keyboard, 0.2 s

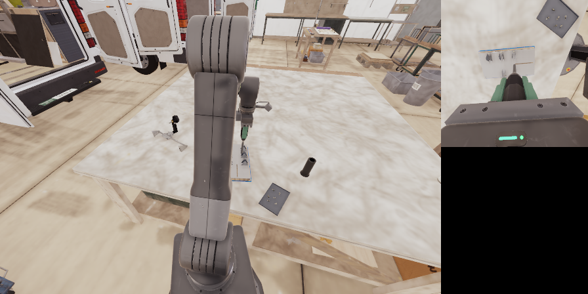R 111 493 624, 0 100 0, -4 0 -100, 33. Base. Camera 735, 0 68 73, 100 0 0

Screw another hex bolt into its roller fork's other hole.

> d20 f24 s1 x10
